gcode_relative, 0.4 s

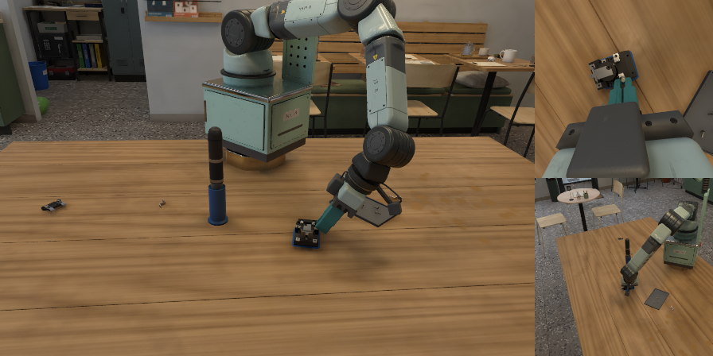R 227 396 35, 20 -43 -88, -91 -41 -1, 6. Camera 868 742 508, -70 -55 -45, -63 77 3

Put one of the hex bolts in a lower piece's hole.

G91 G1 X0.2 Y0.1 Z-2.3 A0.0 B0.0 C0.0 S0.0
